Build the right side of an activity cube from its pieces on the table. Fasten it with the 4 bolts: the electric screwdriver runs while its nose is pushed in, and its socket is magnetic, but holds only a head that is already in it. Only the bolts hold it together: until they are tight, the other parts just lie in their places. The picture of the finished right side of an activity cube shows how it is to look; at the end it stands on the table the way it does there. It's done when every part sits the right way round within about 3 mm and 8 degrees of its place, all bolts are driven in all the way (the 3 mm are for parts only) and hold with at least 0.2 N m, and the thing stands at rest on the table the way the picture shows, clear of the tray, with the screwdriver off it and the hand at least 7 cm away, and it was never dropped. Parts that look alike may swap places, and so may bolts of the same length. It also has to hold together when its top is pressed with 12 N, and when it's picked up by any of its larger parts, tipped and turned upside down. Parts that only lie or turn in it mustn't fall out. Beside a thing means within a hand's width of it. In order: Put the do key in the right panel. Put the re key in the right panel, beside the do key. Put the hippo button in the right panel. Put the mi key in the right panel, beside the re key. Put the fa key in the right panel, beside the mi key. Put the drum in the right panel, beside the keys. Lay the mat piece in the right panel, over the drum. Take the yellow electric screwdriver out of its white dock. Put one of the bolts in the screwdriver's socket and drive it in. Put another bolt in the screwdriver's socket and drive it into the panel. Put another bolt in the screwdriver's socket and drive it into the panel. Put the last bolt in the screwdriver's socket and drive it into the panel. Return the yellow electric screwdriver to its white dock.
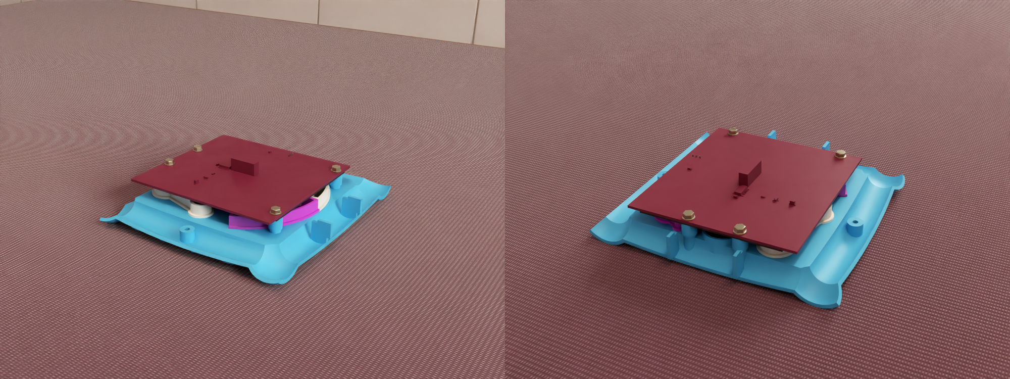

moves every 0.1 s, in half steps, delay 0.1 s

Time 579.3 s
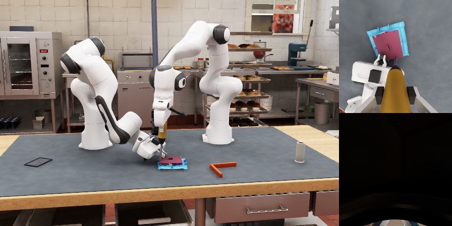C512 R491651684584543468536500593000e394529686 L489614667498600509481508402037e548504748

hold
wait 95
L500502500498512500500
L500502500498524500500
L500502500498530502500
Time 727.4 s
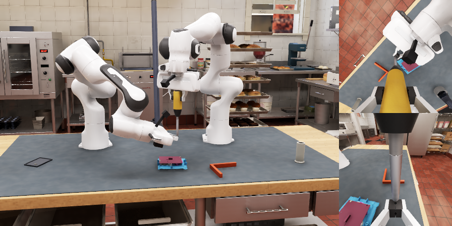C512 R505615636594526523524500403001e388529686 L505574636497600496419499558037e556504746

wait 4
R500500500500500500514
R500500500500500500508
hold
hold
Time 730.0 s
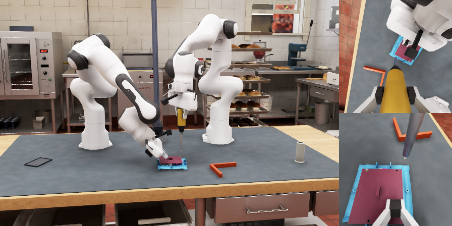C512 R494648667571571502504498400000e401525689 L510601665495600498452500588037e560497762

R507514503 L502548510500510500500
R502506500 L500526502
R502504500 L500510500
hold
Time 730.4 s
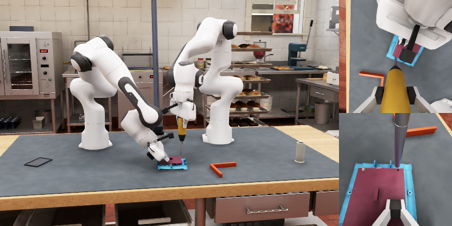C512 R495651668570572502504498400000e405527688 L510610668495600498459500591037e559498759

R500504500
hold
R500502500
R500504500
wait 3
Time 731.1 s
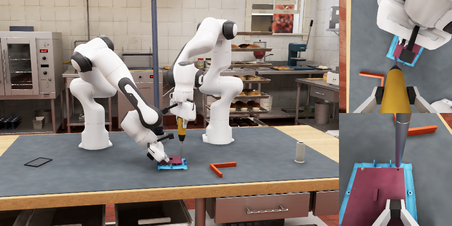C512 R495652668570572502504498400000e405527688 L510610667495600498459500591037e559498759

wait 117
L500502498
L499504496
L500508498
L500508500
L498506500
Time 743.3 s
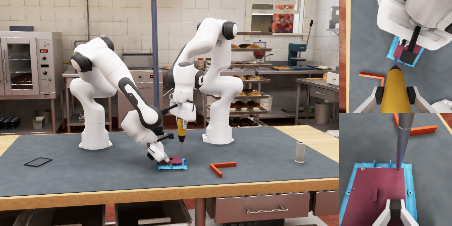C512 R495652668570572502504498400000e405527688 L510611667495600498459500591037e559499758

L498502500
hold
hold
hold
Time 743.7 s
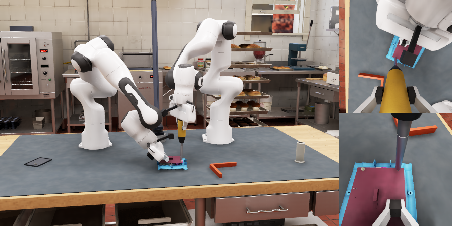C512 R495652668570572502504498400000e405527688 L510612667495600498459500591037e558499757

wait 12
L502500498
hold
L502500498
hold
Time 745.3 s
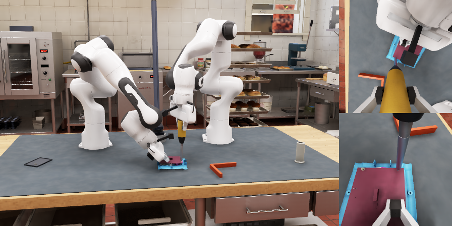C512 R495652668570572502504498400000e405527688 L510613667495600498459500591037e558499757

L502500502
L501500504
L499500504
hold
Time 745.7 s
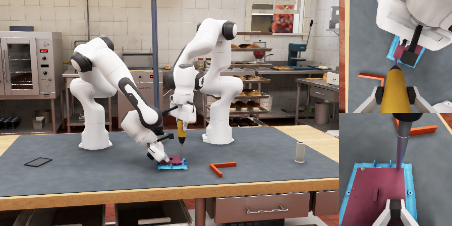C512 R495652668570571502504498400000e405527688 L510613667495600498458500591037e558499757

L498500498
hold
L500500498
L502500500
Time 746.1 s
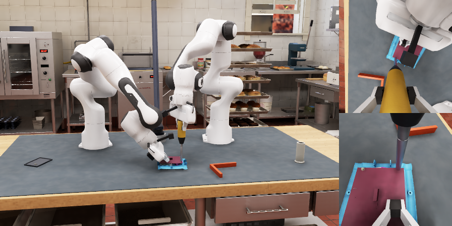C512 R495652668570572502504498400000e405527688 L510613667495600498459500591037e558499757

L502502500
L500504500
L500504500
L500504500
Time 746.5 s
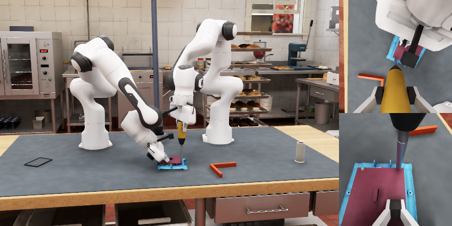C512 R495652668570571502504498400000e405527688 L510614667495600498458500591037e558499756

L500504500
L500506500
hold
R500500500 L500498500
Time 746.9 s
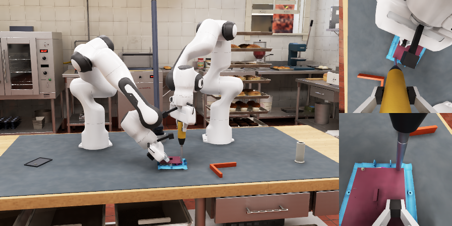C512 R495652668570571502504498400000e405527688 L510614667495600498459499591037e558499756

hold
hold
hold
hold
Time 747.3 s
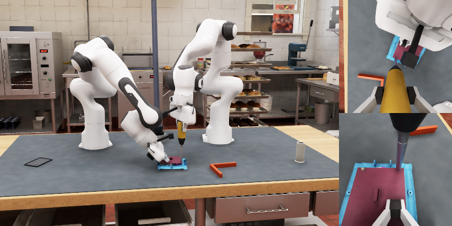C512 R495652668570572502504498400000e405527688 L510614667495600498459500591037e558499756

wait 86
L500502500
L500506500
L500510500
L500510500
L500510500
hold
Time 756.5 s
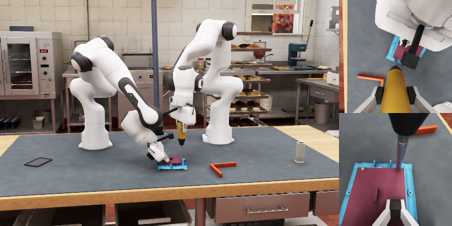C512 R495652668570572502504498400000e405527688 L510615667495600498459499591037e558500755

L500510502
hold
L500510502
hold
